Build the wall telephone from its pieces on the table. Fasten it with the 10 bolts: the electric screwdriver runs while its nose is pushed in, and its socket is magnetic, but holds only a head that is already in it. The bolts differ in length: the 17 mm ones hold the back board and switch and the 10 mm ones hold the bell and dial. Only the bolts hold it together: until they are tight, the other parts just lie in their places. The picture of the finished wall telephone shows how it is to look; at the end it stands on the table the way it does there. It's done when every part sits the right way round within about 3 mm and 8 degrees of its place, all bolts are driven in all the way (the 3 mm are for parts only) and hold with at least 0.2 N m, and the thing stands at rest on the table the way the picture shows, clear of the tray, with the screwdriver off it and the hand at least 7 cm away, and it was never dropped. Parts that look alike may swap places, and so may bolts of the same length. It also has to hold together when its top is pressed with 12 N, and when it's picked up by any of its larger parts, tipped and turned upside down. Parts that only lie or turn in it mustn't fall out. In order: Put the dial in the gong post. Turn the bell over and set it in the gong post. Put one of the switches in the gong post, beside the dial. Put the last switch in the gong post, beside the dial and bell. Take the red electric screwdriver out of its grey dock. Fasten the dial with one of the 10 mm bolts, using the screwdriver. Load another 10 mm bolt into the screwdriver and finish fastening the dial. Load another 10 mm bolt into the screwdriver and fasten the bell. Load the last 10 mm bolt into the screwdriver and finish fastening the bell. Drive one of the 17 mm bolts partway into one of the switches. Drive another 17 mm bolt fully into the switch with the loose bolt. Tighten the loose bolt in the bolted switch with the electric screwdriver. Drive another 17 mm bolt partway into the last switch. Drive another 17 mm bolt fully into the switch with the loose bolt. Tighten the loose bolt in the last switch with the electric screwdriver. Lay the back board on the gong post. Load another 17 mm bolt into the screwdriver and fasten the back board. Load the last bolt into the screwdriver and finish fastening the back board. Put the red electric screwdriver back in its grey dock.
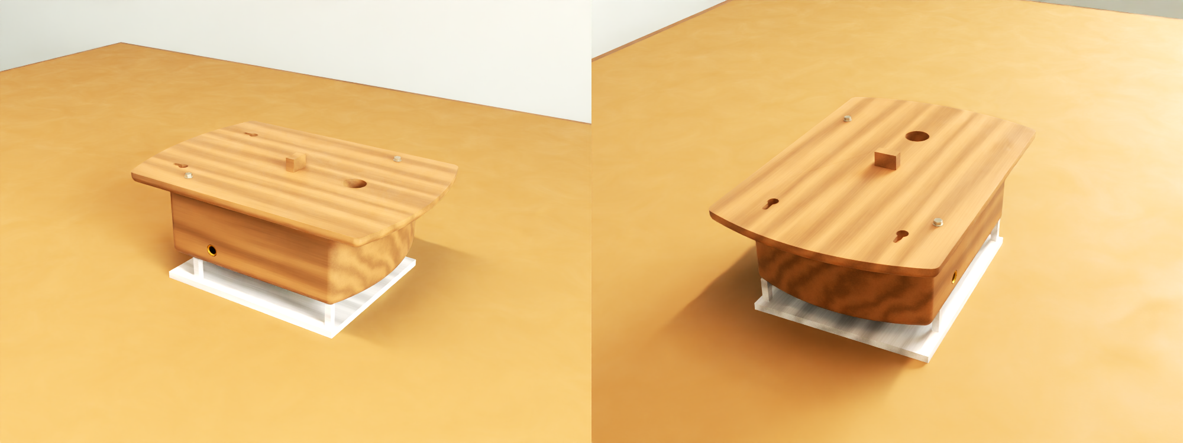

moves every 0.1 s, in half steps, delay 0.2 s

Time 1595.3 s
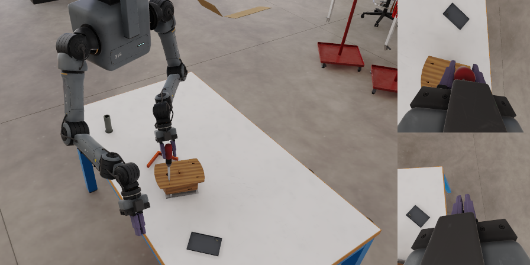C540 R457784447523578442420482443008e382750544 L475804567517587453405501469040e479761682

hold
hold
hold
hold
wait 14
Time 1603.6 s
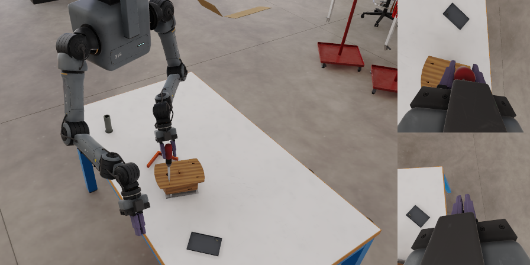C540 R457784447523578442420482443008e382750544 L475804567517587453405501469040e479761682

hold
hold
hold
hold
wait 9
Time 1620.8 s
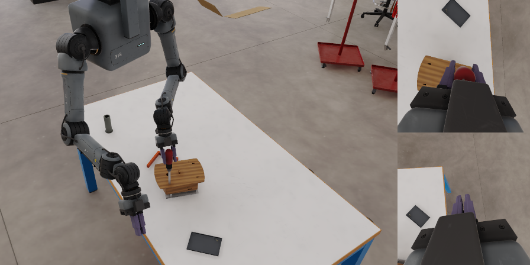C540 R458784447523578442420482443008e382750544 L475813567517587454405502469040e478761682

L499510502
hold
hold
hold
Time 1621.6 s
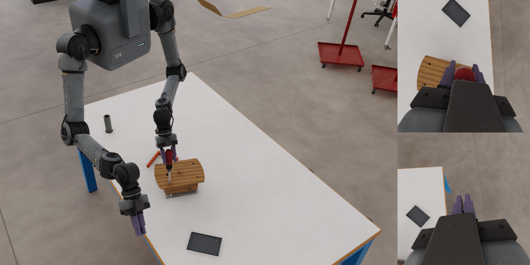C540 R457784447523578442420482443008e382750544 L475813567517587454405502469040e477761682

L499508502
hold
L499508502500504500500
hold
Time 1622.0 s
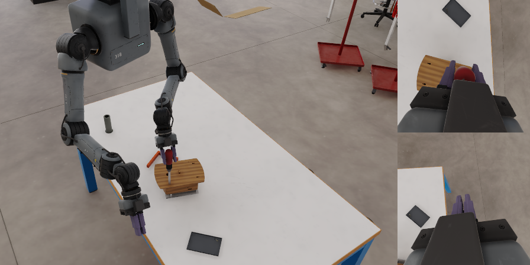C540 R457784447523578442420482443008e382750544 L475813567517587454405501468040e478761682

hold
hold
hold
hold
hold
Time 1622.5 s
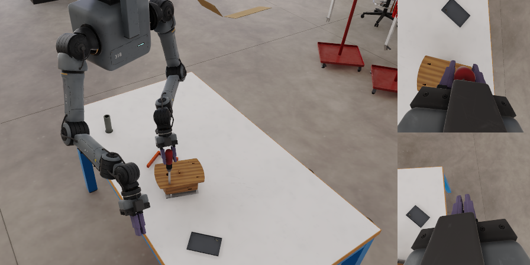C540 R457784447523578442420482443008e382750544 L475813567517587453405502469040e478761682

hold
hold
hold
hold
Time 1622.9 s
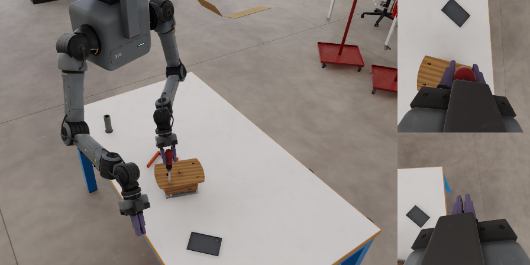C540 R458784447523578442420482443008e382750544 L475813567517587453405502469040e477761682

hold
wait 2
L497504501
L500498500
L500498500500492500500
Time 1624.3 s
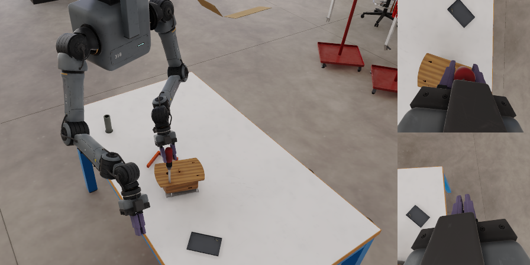C540 R457784447523578442420482443008e382751544 L475810568521587456408503461040e481760680

hold
hold
hold
hold
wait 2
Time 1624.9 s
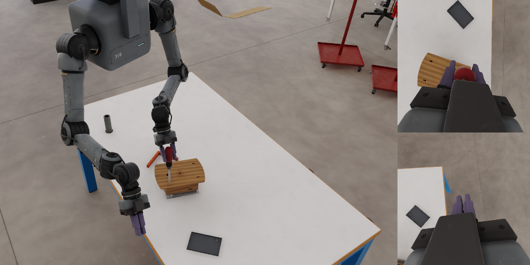C540 R457784447523578442420482443008e382750544 L475809567521587455408502461040e480760680

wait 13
L500496500
L500484500
L500470500
L500464500
L500462500
L501474498
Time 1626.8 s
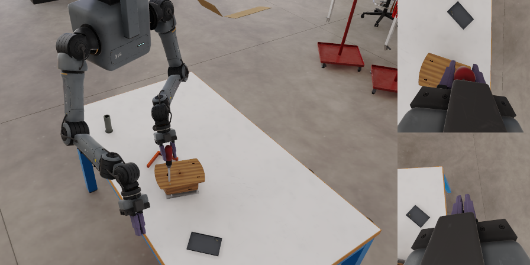C540 R457784447523578442420482443008e382750544 L475805567521587455408502461040e481760680

hold
L500498500
hold
hold
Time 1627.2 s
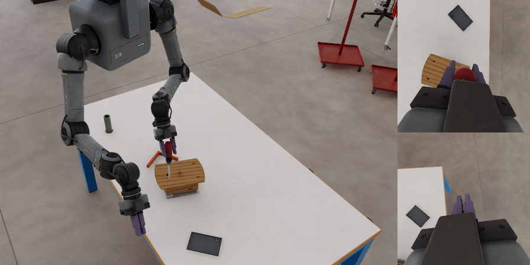C540 R457784447523578442420482443008e382751544 L475801567521587455408502461040e482760680

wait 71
L500488500
L500470500
L500456500
L499454502
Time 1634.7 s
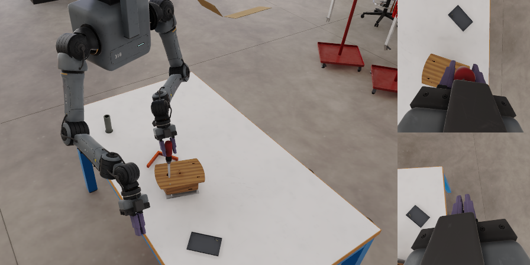C540 R457784447523578442420482443008e382750544 L475798567521587455408502461040e483759679

L499464502
L500482500
hold
hold
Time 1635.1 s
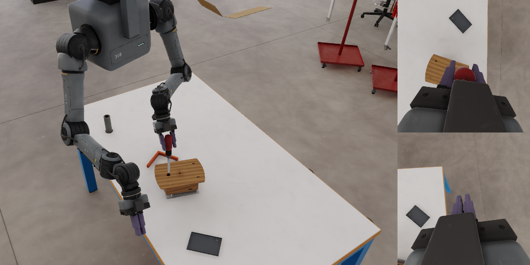C540 R457784447523578442420482443008e382750544 L475791568521587455408502461040e485759678

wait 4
B501501504
B504502512
B507503522
B510505532
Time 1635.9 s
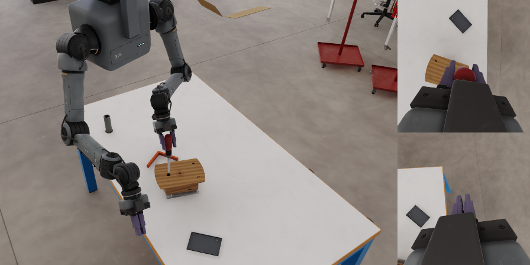C540 R459784447524578442420482443008e384751543 L476791568521587455408502460040e485759679

B512506540
B515508548
B517509555
B519510561
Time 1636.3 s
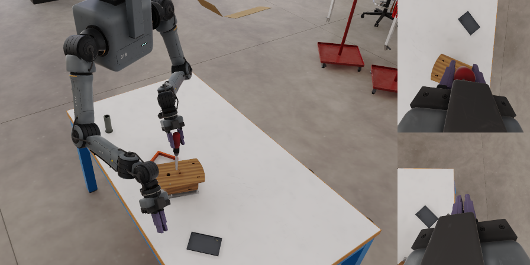C540 R485784452530578445427482435008e402750539 L489791574526587458413502450040e485759686

B520511567
B521512571
B522512575
B523513577
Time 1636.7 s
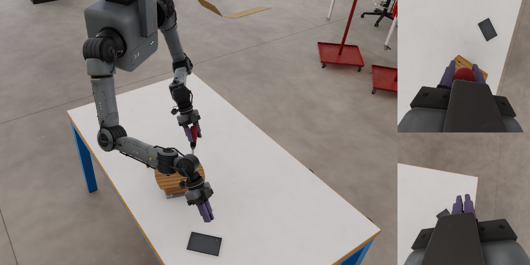C540 R531784468540578452441481421008e433750537 L510791589533587464425502434040e485759699

B524513578
B524513578
B523513578
B522513576
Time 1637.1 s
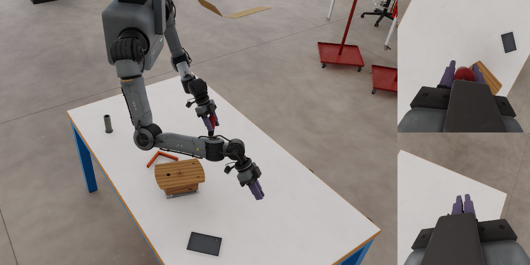C540 R581784500550578463461482410008e470750544 L532791612541587473442502418040e481759712

B521512572
B520511567
B519511562
B517509556
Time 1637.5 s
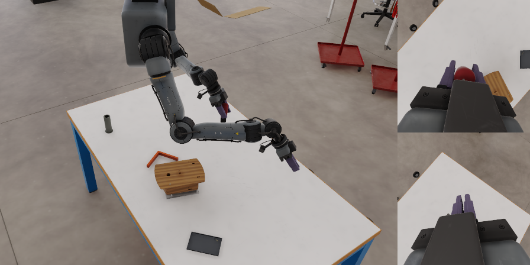C540 R620784540558578475483481403008e501750557 L547791638546587483463502407040e474759724

B515508549
B512506541
B510505532
B507504523
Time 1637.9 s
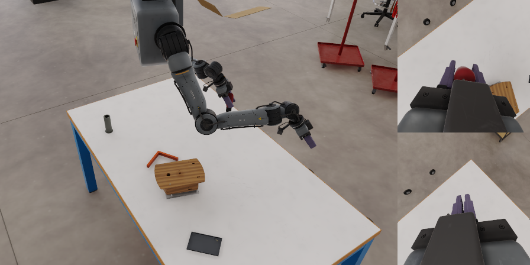C540 R642784575561578485499481402008e521750571 L553791659549587491479502402040e468759732

B504502514
hold
hold
hold
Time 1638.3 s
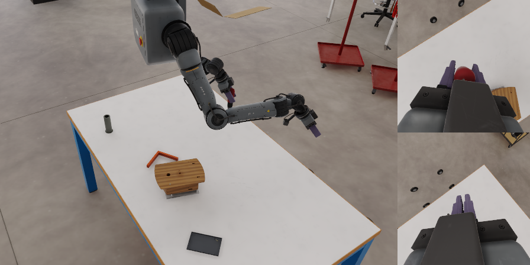C540 R649784589562578489506482402008e526750575 L555791668549587494485502401040e466759734

hold
hold
hold
hold
hold
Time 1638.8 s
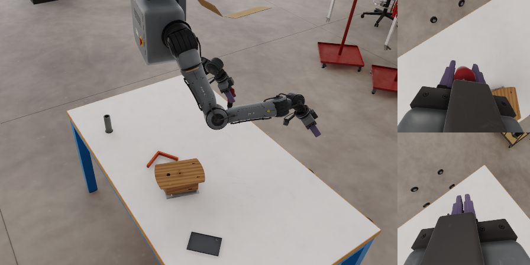C540 R648784588562578489506482402008e526750575 L555791667549587494485502401040e466759734

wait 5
R500504500 L500504500
R500516500e500516500 L500514500e500516500
R500530500e500532500 L500528500e500532500
R500542500e500544500 L498538500e502544501
R500548500e500552500 L500546500e502552501
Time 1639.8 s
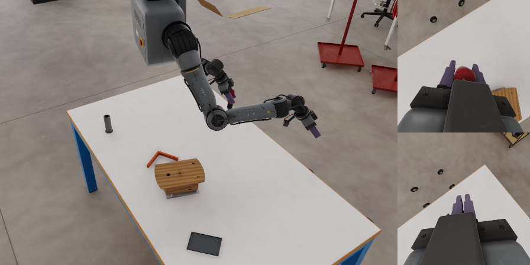C540 R648788588562578489506482402008e526754575 L555795667549587494485502401040e466762733

R500558500e500562500 L500556500e502560501
R500564500e502570500 L500562500e502570501
R500564500e503576495 L500564500e505578503
R500562500e504582493 L500560500e507586504
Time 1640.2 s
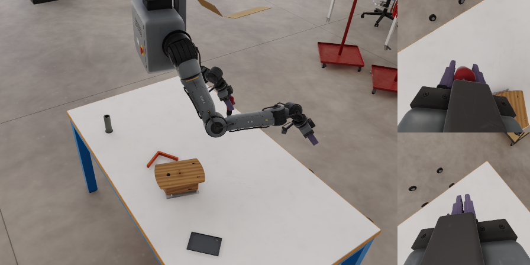C540 R648801588562578489506482402008e525765576 L555807667549587494485502401040e465773733

R502556500e508586490 L500556500e510588506
R502550501e509584487 L498550500e510588508
R502538501e509578487 L500538502e512584507
R500526500e509568487 L500524500e512572507
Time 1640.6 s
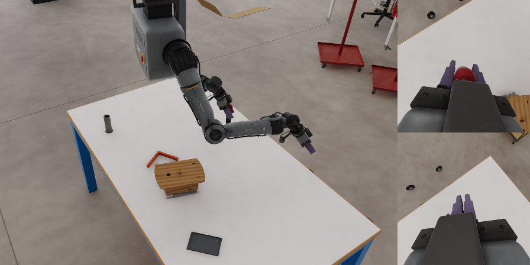C540 R648814588562578489506482402008e525775577 L555820667549587494485502401040e464783733

R502514500e509550487 L500512500e512556507
R502504500e508532490 Le510536506
hold
hold
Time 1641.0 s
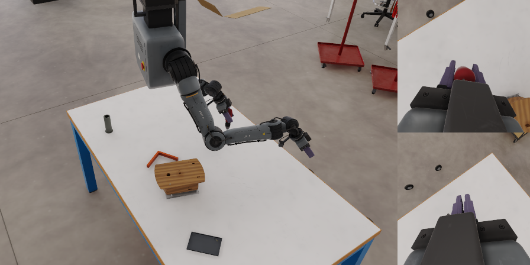C540 R648817588562578489506481402008e526784575 L555824667549587494485502401040e466792734

hold
hold
hold
hold
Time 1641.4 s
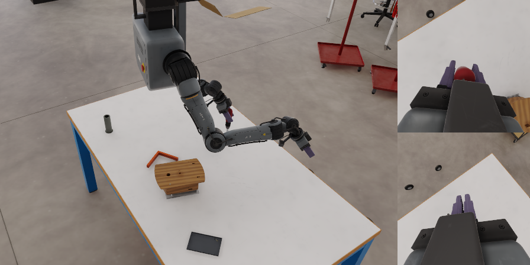C540 R648817588562578489506482402008e526784575 L555824667549587494485502401040e466792734

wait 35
Re505490480
Re512478460
R501498498e515472455
Re518472456
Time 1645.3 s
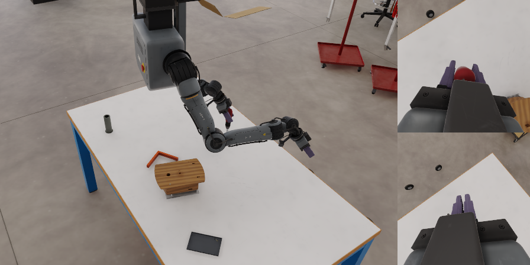C540 R648817589562578489506482402008e527781571 L555824667549587494485502401040e466792734

Re520468458
Re521464460
Re520464464
hold
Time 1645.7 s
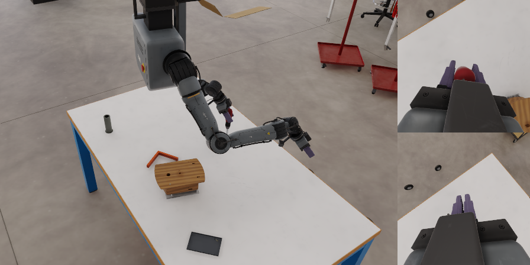C540 R648817588562578489505481402008e532774561 L555824667549587494485502401040e466792734

R500500500 L500498500
hold
hold
hold
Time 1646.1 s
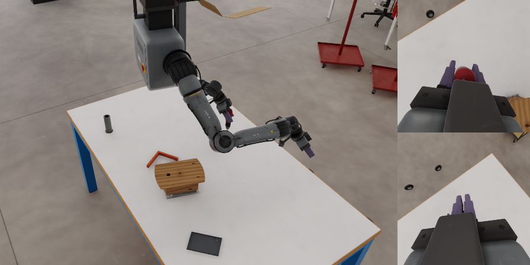C540 R648817588562578489506482402008e533772559 L555824667549587494485502401040e466792733

hold
hold
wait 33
R493502496500496500500
R483508492499490502500
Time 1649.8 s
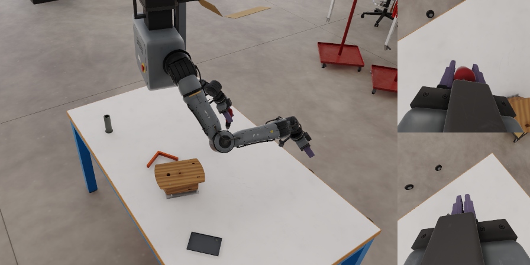C540 R648817588562578489506482402008e533772559 L555824667549587494485502401040e466792733

R468514481499482502500e477492465
R453522471497474503500
R440530459495468505500
R430536454496462507500
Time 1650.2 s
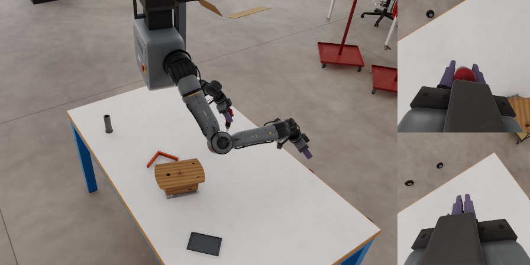C540 R643820585562579494516481403008e527770552 L555824667549587494485502401040e466792733

R426536451496460507500
R426534451496458507500
R429532454498458507500
R429532456496460507500
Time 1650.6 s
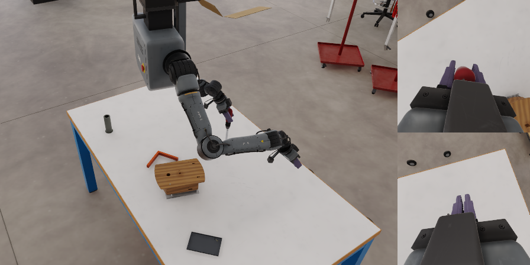C540 R627827575557582508544478413008e515763537 L555824667549587494485502401040e466792733

R427534455496460507500
R424534451496458507500
R423534449496458507500
R424536451496460507500
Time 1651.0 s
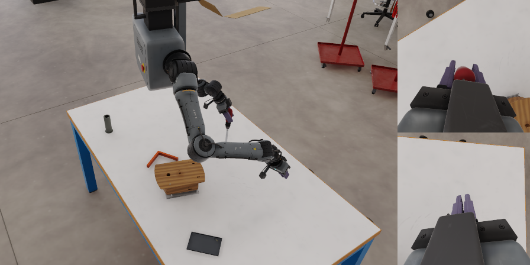C540 R611835565548585523570479432008e507753527 L555824667549587494485502401040e466792733

R424536451496460507500
R423534449495460505500
R425532447495460505500
R423532447496458507500
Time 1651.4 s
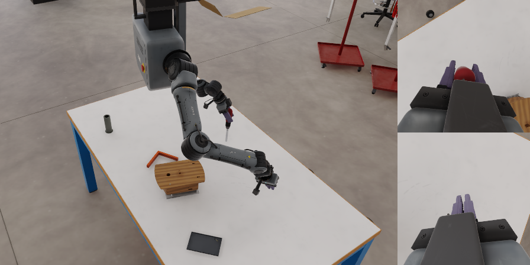C540 R593843554534588533589481458008e503744522 L555824667549587494485502401040e466792733

R425532449496458507500
R425534449496460507500
R423534449496460507500
R421534448496460507500
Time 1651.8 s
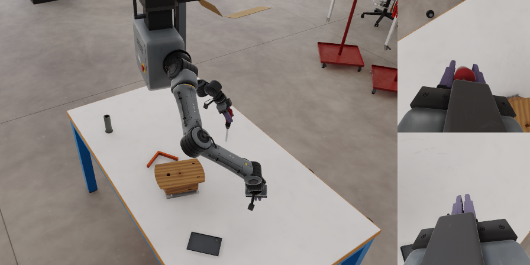C540 R576850543519590538598484489008e505738520 L555824667549587494485502401040e466792733

R425532447494460508500
R427532446493458506500
R427532446495458505500
R424534445496460507500
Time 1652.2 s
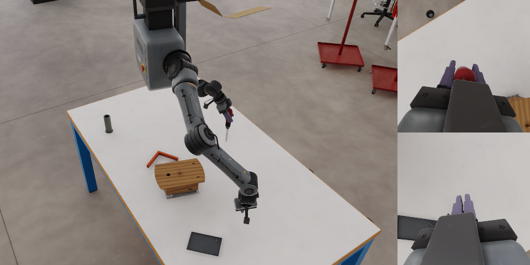C540 R559857531502592538597490521008e510737521 L555824667549587494485502401040e466792734

R422534445494460508500
R425534447494460508500
R432532451495462505500
R440528459497468505500
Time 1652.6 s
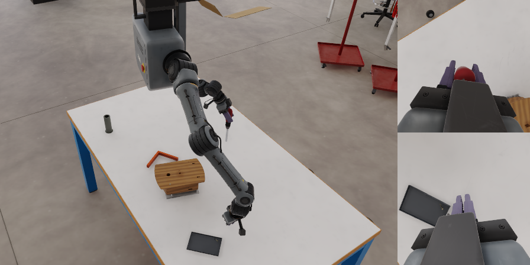C540 R541865518486594532586496550008e512741523 L555824667549587494485502401040e466792734

R455522468497476505500
R472514480497484503500
R485506491
R495502495
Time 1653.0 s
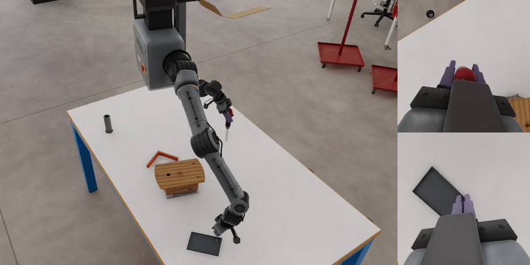C540 R529871510476593526573500568008e514746526 L555824667549587494485502401040e466792734

hold
hold
hold
hold
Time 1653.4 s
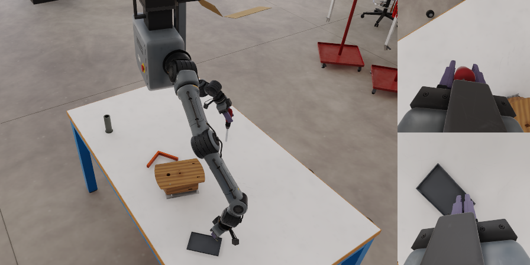C540 R528871509475594525572500569008e513746526 L555824667549587494485502401040e466792733

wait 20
R500500500500498500500
hold
hold
hold
hold
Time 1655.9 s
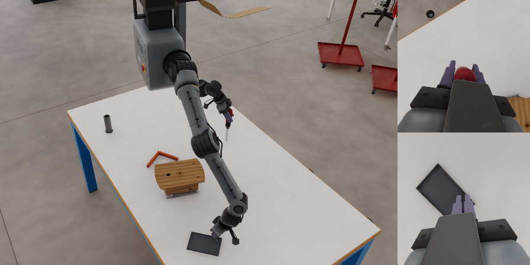C540 R528871509475594525572500570008e514746526 L555824667549587494485502401040e466792733

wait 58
R500502500
R498510500
R498520500
R498526500500502500500
R500526500
R500520500
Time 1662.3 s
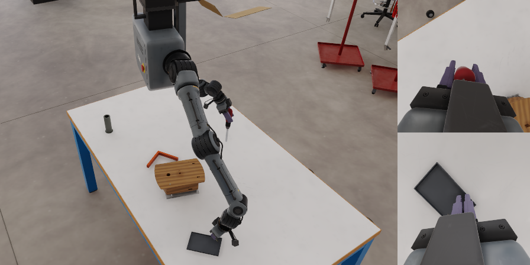C540 R528875509475594525572500569008e515751528 L555824667549587494485502401040e466792734

R502512500
hold
hold
hold
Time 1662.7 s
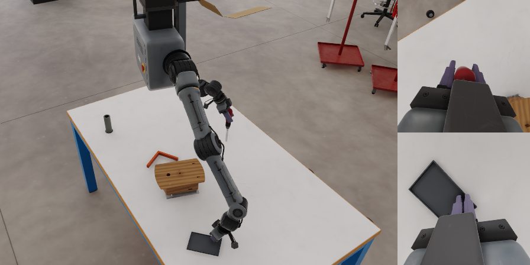C540 R528877509475594525572500569008e516755531 L555824667549587494485502401040e466792733

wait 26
R500502502500500500492
hold
hold
hold
hold
hold
hold
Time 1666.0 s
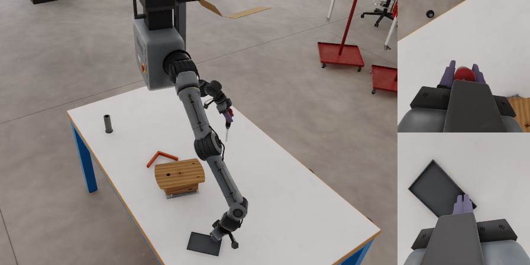C540 R528878509475594525572500569002e517755532 L555824667549587494485502401040e466792733

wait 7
R499500502
R499496502
R498488500
R507476502500502498500
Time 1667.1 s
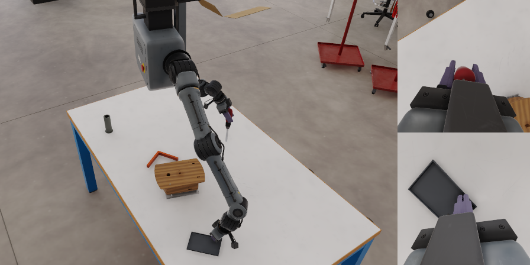C540 R528877509475594525572500569002e516754531 L555824667549587494485502401040e466792733

R516466506500506498500
R532462519501510496500
R548460533500516492500
R561460544499520490500
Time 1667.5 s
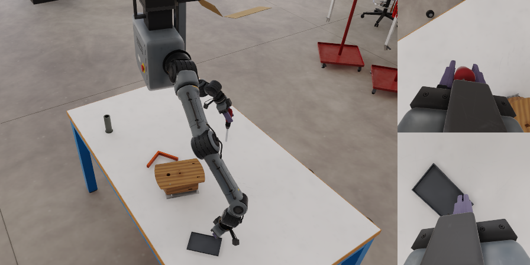C540 R532871511478594526575499566002e513745525 L555824667549587494485502401040e466792733

R573464552501524487500
R578466555501526487500e495466487
R578466555501526487500
R578466555501526487500
